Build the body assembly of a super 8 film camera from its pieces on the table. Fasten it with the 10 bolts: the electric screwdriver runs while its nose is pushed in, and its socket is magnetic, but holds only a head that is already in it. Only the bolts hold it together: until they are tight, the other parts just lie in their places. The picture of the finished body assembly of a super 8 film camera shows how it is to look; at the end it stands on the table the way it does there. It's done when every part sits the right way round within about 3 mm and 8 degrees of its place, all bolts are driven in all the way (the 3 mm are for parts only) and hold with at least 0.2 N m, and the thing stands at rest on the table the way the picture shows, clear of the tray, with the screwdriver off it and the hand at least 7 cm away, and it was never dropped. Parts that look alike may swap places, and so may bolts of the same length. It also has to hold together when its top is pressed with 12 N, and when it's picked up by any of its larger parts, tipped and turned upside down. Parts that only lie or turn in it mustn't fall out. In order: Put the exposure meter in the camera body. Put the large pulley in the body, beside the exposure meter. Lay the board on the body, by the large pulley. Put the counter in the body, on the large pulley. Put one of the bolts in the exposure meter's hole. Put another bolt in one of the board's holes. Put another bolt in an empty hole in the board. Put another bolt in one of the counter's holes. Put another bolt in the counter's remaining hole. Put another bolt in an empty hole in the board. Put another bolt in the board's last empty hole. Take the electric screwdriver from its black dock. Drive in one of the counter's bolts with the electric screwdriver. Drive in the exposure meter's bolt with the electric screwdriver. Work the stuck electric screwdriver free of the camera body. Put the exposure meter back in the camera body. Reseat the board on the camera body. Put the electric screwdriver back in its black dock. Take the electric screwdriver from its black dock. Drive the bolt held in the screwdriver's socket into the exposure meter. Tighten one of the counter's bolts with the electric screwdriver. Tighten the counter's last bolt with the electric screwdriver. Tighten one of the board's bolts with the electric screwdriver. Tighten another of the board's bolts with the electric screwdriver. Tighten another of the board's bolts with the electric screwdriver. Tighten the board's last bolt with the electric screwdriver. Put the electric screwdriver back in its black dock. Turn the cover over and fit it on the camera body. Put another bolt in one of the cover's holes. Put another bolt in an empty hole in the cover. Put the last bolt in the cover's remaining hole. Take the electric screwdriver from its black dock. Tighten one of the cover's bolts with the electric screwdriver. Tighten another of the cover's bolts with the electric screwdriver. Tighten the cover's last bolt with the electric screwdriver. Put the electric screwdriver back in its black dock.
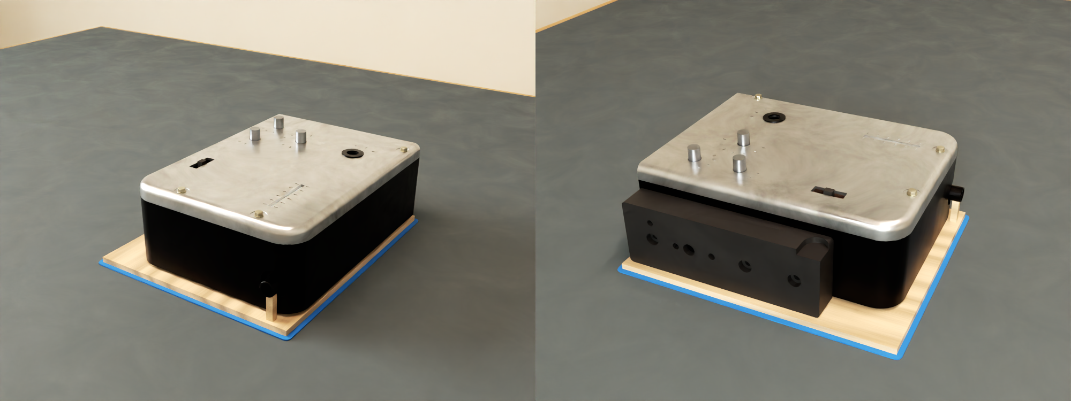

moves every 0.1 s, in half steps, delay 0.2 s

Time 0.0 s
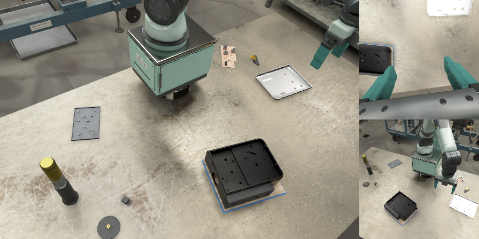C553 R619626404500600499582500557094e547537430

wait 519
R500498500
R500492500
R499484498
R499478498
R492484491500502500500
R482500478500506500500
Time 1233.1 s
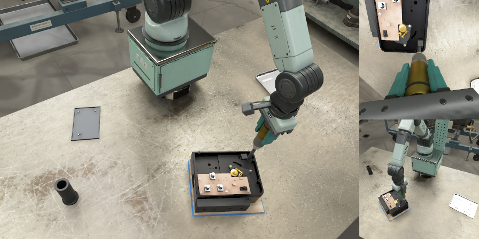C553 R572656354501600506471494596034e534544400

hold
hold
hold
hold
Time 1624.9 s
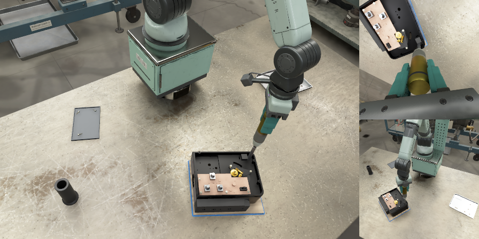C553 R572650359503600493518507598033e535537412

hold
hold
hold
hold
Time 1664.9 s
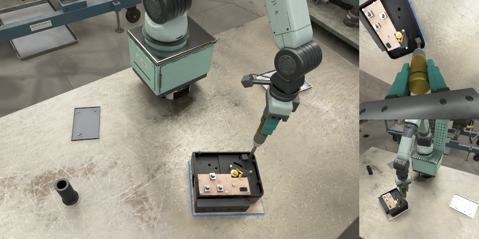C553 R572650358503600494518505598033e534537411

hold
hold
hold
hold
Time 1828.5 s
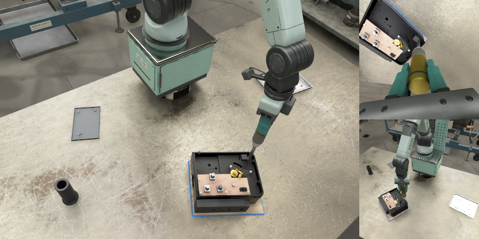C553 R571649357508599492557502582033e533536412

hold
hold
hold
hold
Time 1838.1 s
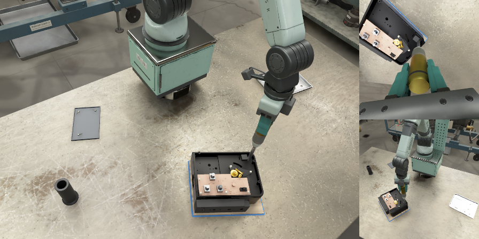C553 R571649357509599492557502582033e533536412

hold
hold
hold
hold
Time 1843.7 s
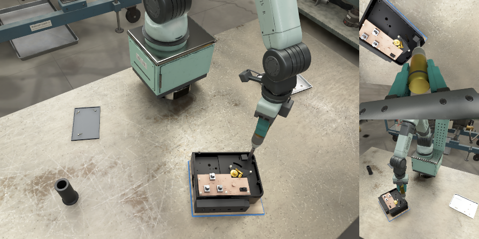C553 R570649356511599494556498583033e531536410

R500500496506500501500
R504500491508500505500
R506500491509500506500
R506500491508500505500
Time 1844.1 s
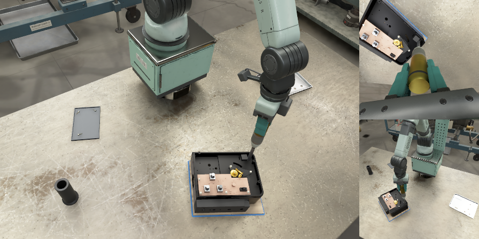C553 R570649356511599495557498582033e532537410

R503500493505500504500
hold
R496500500502500499500
R489500505500500496500
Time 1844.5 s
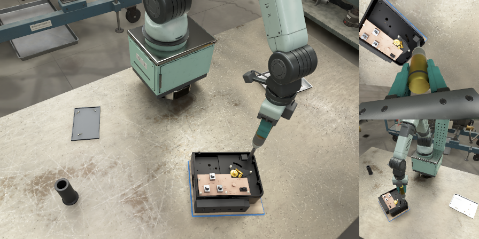C553 R571649355508600497557498582033e533538409

R487500506499500494500
R489500505499500494500
R490500504
R494500501
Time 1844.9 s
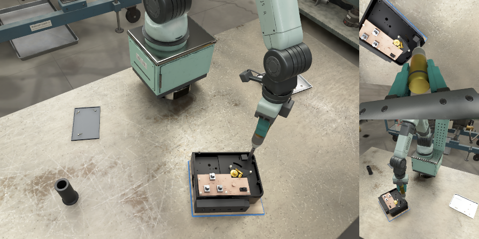C553 R570649356511599494556498583033e531536410

R498500497504500500500
R505500492507500503500
R506500491509500506500
R505500492508502505500
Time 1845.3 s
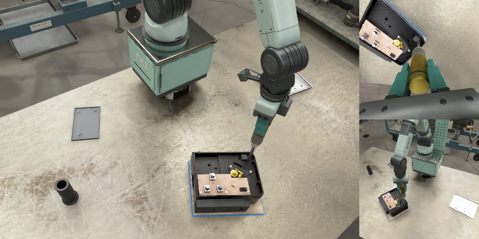C553 R569649356511599494556498583033e531536410

R503500493507502503500
R501500497504500502500
R497500502502500499500
R489500505500500496500
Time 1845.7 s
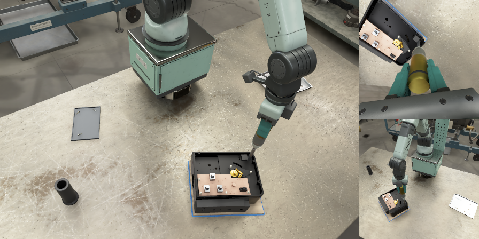C553 R571649355508600497557498582033e533538409

R487500506499500494500
R489500505499500494500
R492500503
hold
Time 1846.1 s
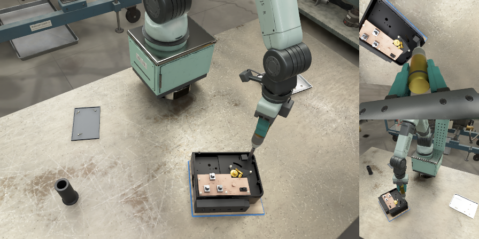C553 R570649356511599494557498582033e531536410

R500500496503500501500
R505500492508500505500
R506500491508500505500
R505500492508500505500
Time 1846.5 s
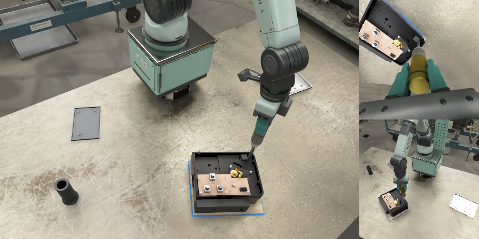C553 R570649356511599494557498582033e531536410

R505500492
R501500497
R494502501502500499500
R490502506500500496500
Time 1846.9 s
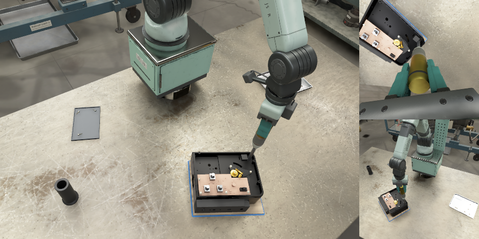C553 R571649355508600497557498582033e533538409

R487502506499500494500
R489500505499500494500
R490502504
R494502501
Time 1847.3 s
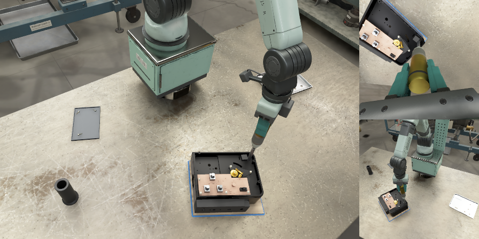C553 R570649356511599495556498583033e531536410

R500500496504500502500
R505500492508500505500
R506500491508500505500
R506500491508500505500
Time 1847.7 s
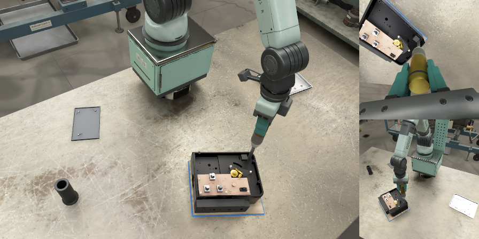C553 R570649356511599494556499583033e531536410

R505500492
hold
R494500501501500497500
R490502506499500494500
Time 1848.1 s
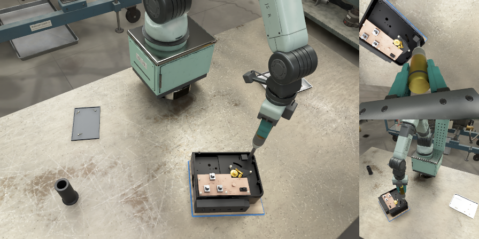C553 R571649355508600497556498583033e533538409

R487502506499502494500
R489500505499500494500
R490502504500500496500
R494502501
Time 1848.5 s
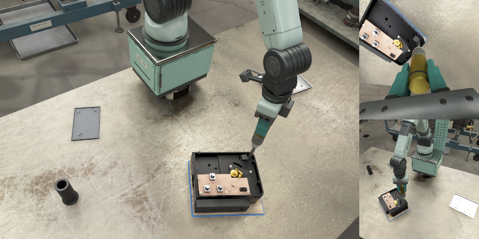C553 R570649356511599495557498582033e531536410

R500500496504500502500
R505500492508500505500
R505500492508500505500
R505500492508500505500
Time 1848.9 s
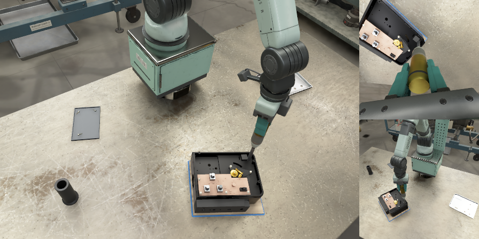C553 R570649356511599494556499583033e531536410

R505500492
R500500496
R494500501502500499500
R490500504500500496500
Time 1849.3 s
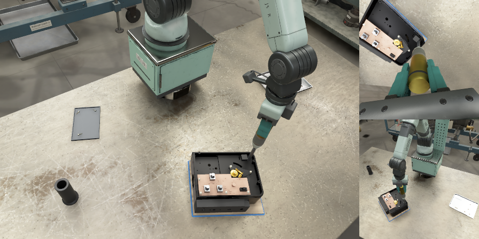C553 R571649355508600497556498583033e533538409

R492500503
hold
hold
R497500499503502501500
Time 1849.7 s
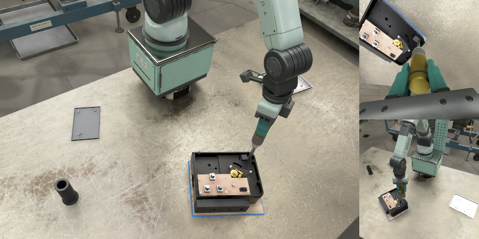C553 R570649355510599495556498583033e531537410

hold
R497500499503500501500
hold
hold
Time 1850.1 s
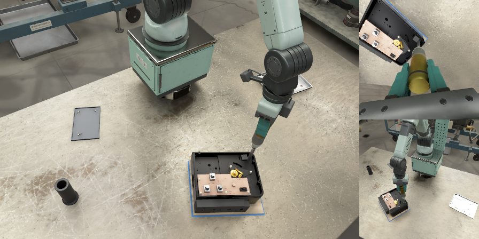C553 R570649356510599495557498582033e532537410

hold
hold
hold
hold
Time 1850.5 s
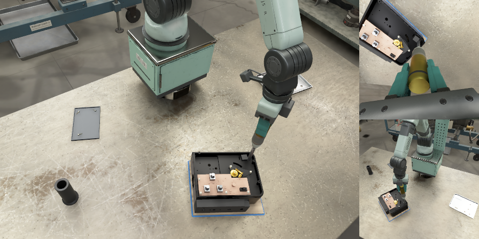C553 R570649356510599495557498582033e531537410

hold
R496500498
hold
R494500499
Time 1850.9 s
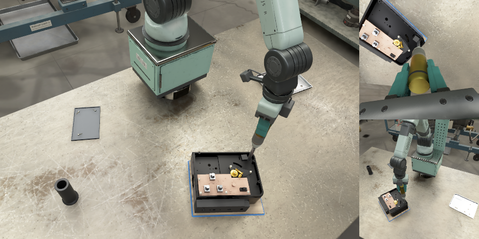C553 R570649356510599495557498582033e531537410

R491500501501500497500
R489500502500500496500
R491500501
R496500498503500501500
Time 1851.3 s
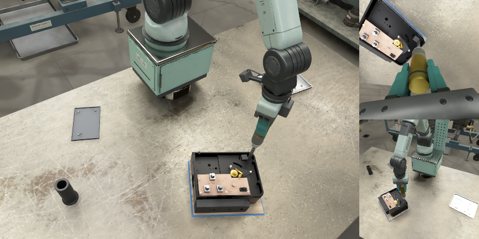C553 R570649356511599495556498583033e531536410

R501500494505500504500
R505500492506500506500
R506500491507500507500
R505500492507500507500
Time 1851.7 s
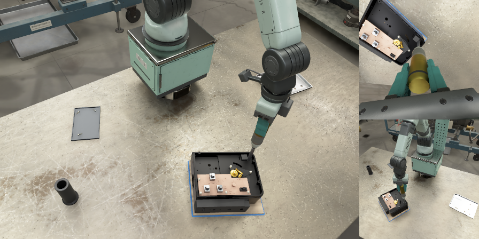C553 R570649356511599495556498583033e531536410

R503500493
R496500498503500501500
R492500503501500497500
R489500505500502496500
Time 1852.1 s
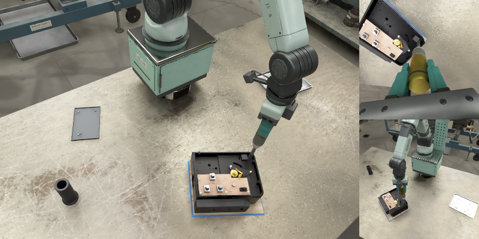C553 R571649355508600497556498583033e533538409

R489500505500500496500
R489502505500500496500
hold
R494500499
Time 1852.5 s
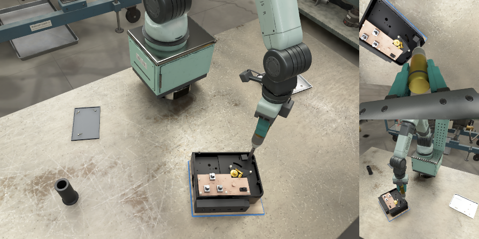C553 R570649356511599495556498583033e531536410

R500500493505500504500
R505500490506500506500
R505500490507500507500
R505500492507500507500
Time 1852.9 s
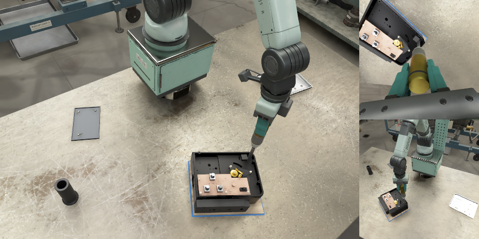C553 R570649356511599495557498582033e531536410

R503500493
R496500498503500501500
R492500503501500497500
R489500505498500497500
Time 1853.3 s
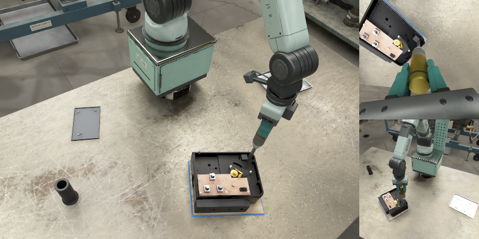C553 R571649355508600497557498582033e533538409

R487500506497500495500
R488500503500500496500
R491500501501500497500
R494500499502500499500
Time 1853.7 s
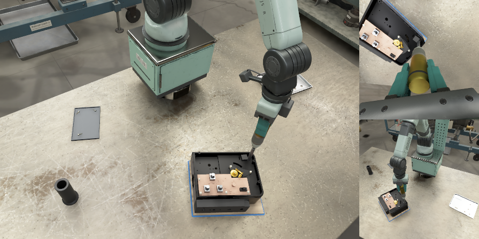C553 R570649356511599495556498583033e531536410

R501500494505500504500
R506500491507502507500
R505500490507502507500
R505500492506500506500
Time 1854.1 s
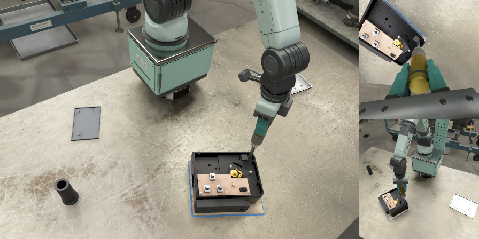C553 R570649356511599495556498583033e531536410

R503500493505500504500
R498500497504500502500
R492500503501500497500
R487500506497500495500
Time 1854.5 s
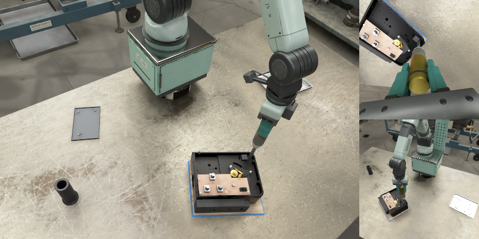C553 R571649355508600497557498582033e533538409

R487500506497500495500
R488500503500500496500
R491500501501500497500
R496500498503500501500
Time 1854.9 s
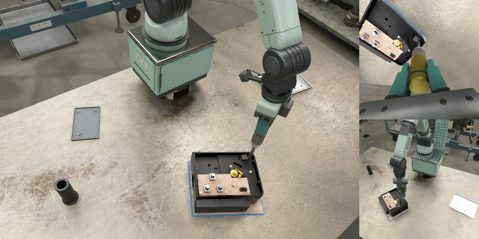C553 R569649356511599494556498583033e531536410

R501500494505500504500
R505500492506502506500
R506500491507502507500
R505500492507500507500
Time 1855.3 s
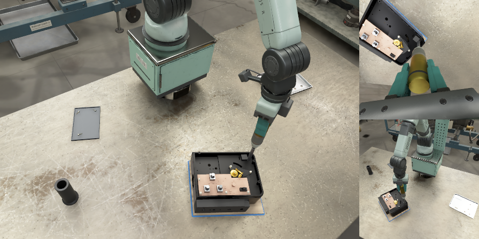C553 R570649356511599495556498583033e531536410

R503500493
R496500498503500501500
R490500504501500497500
R489500505498500497500
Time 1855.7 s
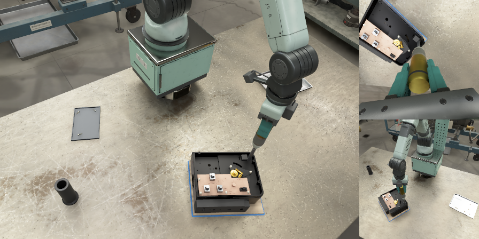C553 R571649355508600497557498582033e533538409

R489500505500500496500
R488500503500500496500
hold
R494500499
